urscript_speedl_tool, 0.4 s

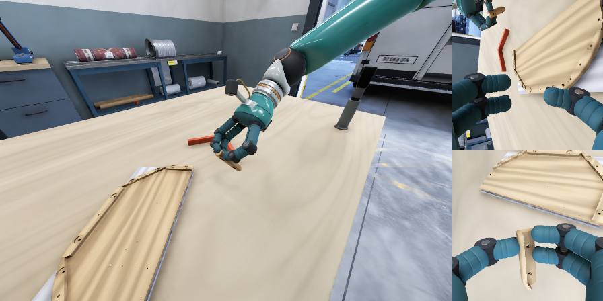R -10 192 239, -59 62 -52, -45 28 85, 10, tips 0 -15 129, 12 11 131, -12 12 131. L -254 163 37, 57 46 68, -15 87 -46, 30, tips 0 24 129, 12 -23 131, -12 -23 131. Base. Head -46 36. Camera 292, 0 59 81, 100 0 0

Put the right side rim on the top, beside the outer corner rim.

speedl(in_tool([0.174, -0.014, 0.161, 0.32, 0.52, 0.80]), a=5) # right
rq_move(255) # right
set_thumb([0.000, 0.000, 0.000]) # right
set_index([0.000, 0.000, 0.000]) # right
set_middle([0.000, 0.000, 0.000]) # right
speedl(in_tool([0.021, -0.044, 0.124, 0.61, -0.08, 1.27]), a=5) # left
rq_move(194) # left
set_thumb([0.000, 0.000, 0.000]) # left
set_index([0.000, 0.000, 0.000]) # left
set_middle([0.000, 0.000, 0.000]) # left
set_base([0.000, 0.000, 0.000])
set_head([0.00, 0.00])
